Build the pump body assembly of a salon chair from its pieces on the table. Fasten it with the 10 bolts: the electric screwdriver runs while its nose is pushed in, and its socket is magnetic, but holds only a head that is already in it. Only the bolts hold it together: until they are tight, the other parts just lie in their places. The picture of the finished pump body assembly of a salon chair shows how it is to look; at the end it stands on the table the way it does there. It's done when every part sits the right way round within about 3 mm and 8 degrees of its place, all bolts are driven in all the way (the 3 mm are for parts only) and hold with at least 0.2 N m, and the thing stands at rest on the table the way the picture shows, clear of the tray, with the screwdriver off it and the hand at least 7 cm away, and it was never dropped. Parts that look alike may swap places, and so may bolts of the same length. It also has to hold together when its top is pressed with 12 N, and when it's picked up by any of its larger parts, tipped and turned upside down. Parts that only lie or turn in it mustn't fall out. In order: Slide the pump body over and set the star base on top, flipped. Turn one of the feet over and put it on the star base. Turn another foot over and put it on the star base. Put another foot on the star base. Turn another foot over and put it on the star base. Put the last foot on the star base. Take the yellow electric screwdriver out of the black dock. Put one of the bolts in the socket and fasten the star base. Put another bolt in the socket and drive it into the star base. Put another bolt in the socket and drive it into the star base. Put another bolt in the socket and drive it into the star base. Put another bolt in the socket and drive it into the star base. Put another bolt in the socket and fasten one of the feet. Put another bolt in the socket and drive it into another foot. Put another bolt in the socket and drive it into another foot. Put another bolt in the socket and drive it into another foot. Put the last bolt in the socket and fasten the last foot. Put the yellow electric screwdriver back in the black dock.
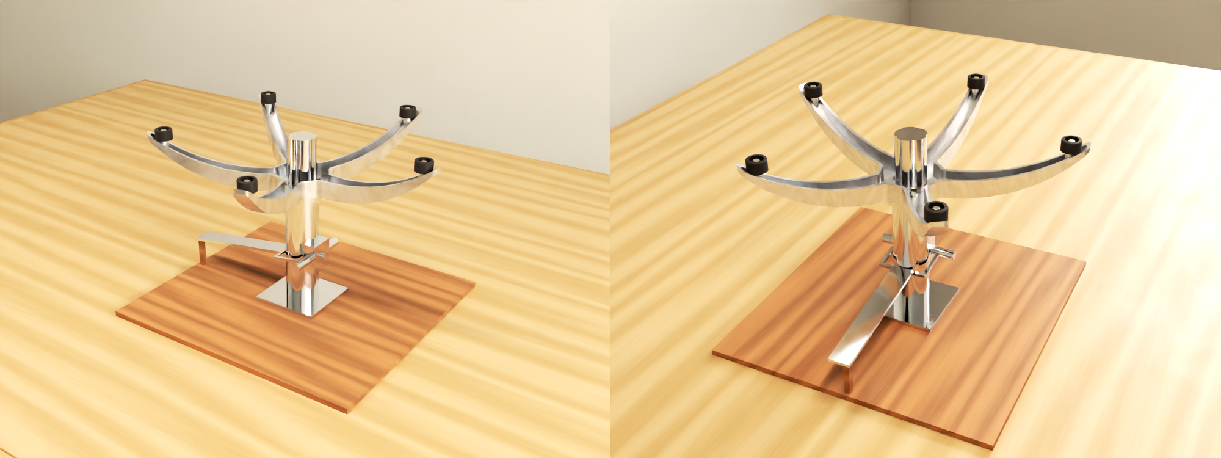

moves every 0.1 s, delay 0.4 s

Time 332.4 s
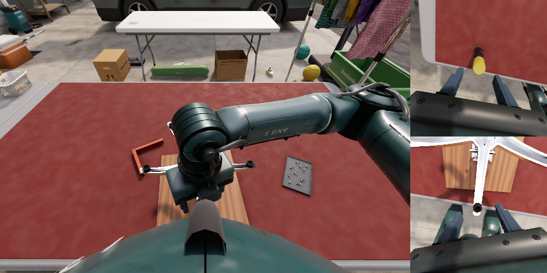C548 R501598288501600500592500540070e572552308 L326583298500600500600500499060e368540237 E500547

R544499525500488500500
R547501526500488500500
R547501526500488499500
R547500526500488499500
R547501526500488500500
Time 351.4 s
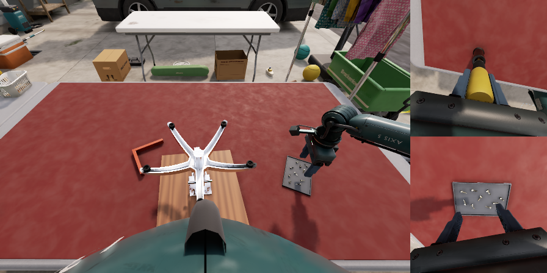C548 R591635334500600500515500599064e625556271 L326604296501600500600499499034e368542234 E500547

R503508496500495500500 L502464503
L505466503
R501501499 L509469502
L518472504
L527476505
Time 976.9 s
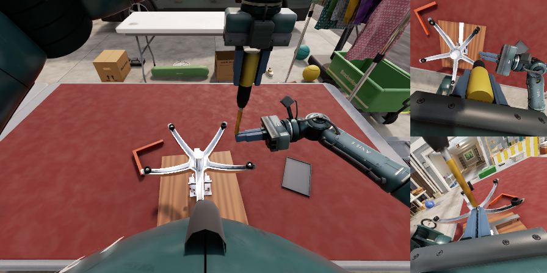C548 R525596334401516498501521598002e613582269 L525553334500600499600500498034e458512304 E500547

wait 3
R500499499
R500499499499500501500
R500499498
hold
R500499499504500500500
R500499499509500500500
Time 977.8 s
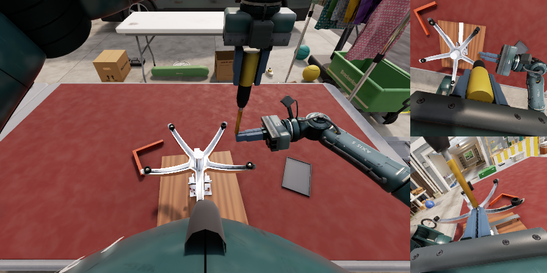C548 R525596334401517498501521598002e614582269 L525553334500600499600500498034e458512304 E500547

R500499500513500500500 L500500500501502501500
R500499502514500500500 L499500500501505501500
R500499502510499500500 L499500500501512500500
R500499501506499501500 L498500500501520500500
L499500500501525500500
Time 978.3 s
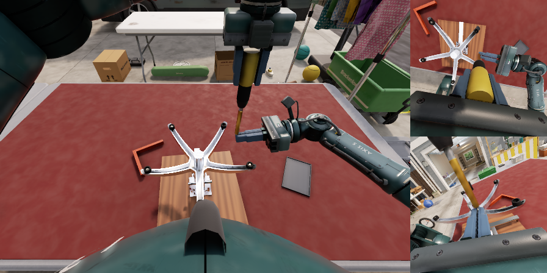C548 R525596333401516499501516599002e614583268 L525553334500600498600500498034e458512304 E500547

L499500500501527501500
L500500500501528501500
L499501501501528501500
L499501501500528500500
L499500501500529500500
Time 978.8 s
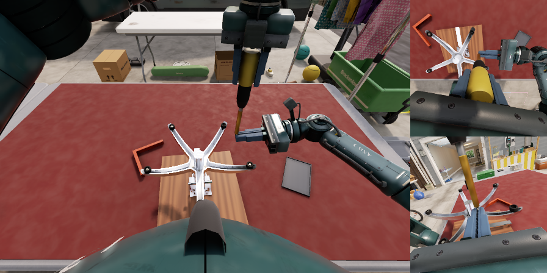C548 R525596334401516500500500600002e613584267 L525553334500600499596500472034e457513304 E500547

L500499501501529500500
L500499500501528500500
L500499501501527500500
L499499501501524500500
hold
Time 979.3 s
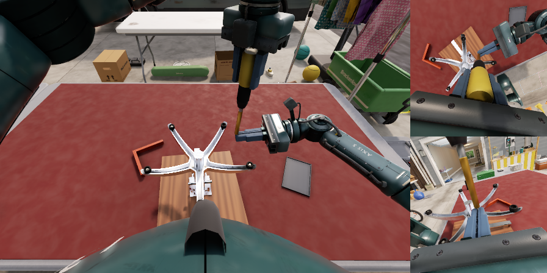C548 R525596334401516500500500600001e613584267 L524553334500600499569499428034e458514305 E500547

L500499500501498500500
R500501499 L500499500501492500500
L500499501501493500500
L500498501501496500500
hold
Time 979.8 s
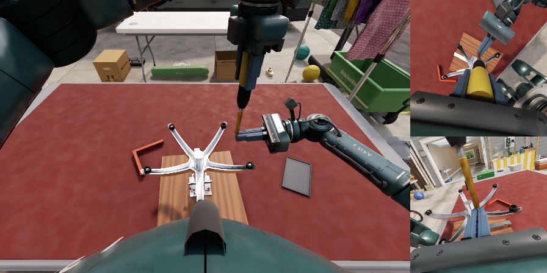C548 R525596334401516501501500600001e613584267 L524553334500600499534500406034e457515305 E500547

hold
hold
hold
hold
hold
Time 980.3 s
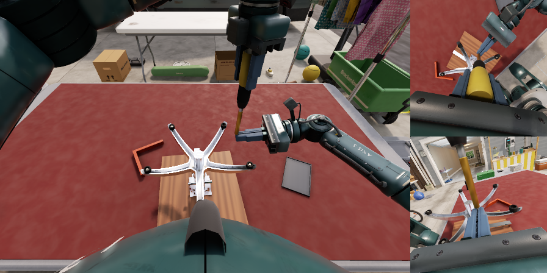C548 R525596334401516501501500600001e613584267 L524553334500600499542499409034e458515305 E500547

hold
hold
hold
hold
hold
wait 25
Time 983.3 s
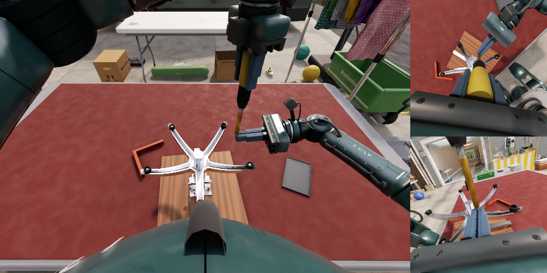C548 R525596334401516501501500600002e613584267 L524553334500600499542499409034e458515305 E500547

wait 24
R500501500500500499514
R500501500500500499508
hold
hold
hold
R500501500
hold
R500502500
R501503500500500500540
R504503499500500500540
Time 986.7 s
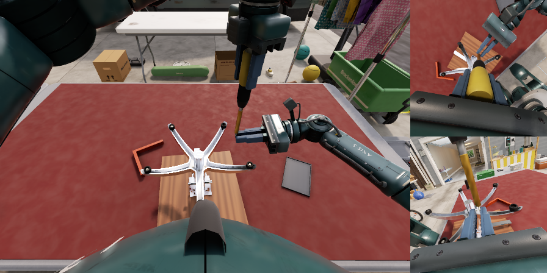C548 R525596334401516500501501600009e613584267 L524553334500600500542500409034e457515305 E500547

R509503498500500499540
R517504497500500497540
R524504494500500495532
R533502490500500492500 L499499500500497500500
R540501487500500490500 L499499501500493500500
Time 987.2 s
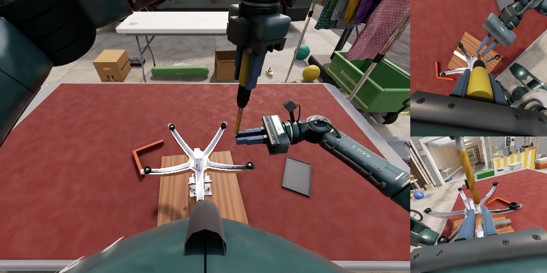C548 R525597334401516500501500600019e613584267 L524553334500600500542500409034e457515305 E500547

R543500485500500488500 L498499504500489500500
R545501485500500485500 L498500506500484500500
R546500484500500484500 L497500507500478500500
R547498483500500484500 L496499508500474500500
R547497482499499484500 L496499510500472500500
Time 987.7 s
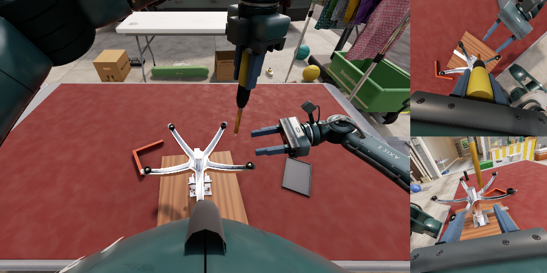C548 R540599330404527501501500600060e621577261 L524553335500600500546500411034e457515305 E500547

R547497482500499484500 L496499510500470500500
R546497483500500485500 L496499511500470500500
R546497483500500485500 L496499511500470500500
R545497484500500485500 L496500511501473500500
R543498484499499485500 L496501512501476500500
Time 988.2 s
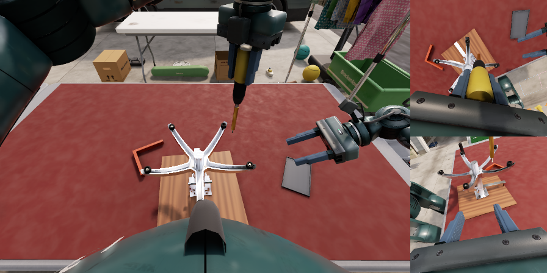C548 R564598321415553501501500600060e632561249 L522553339500600499578500437034e458515305 E500547

R537498485499499487500 L495502513500481500500
R530498487500500490500 L495503513500486500500
R522499491500500493500 L495504512500492500500
R515500494500500495500 L495505510500496500500
R508500498 L496504508
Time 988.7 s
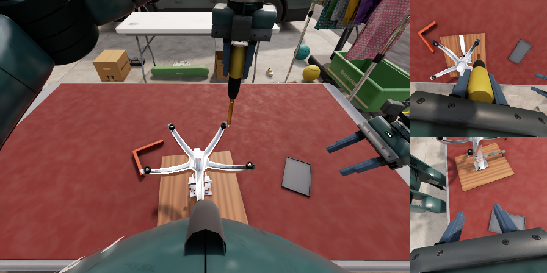C548 R588597312433574501501500600060e637544239 L520554345500600500599500483034e459514305 E500547

R503500499 L498502506
hold
hold
hold
hold
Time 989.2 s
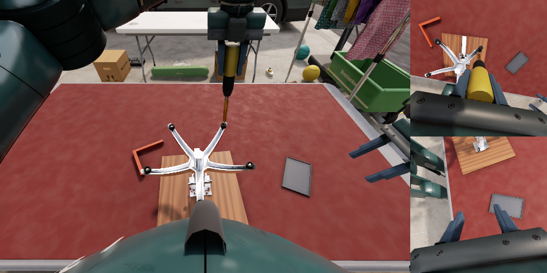C548 R599596308442582501501500600060e637537234 L518556350500600499600500498034e461516305 E500547

hold
hold
hold
hold
hold
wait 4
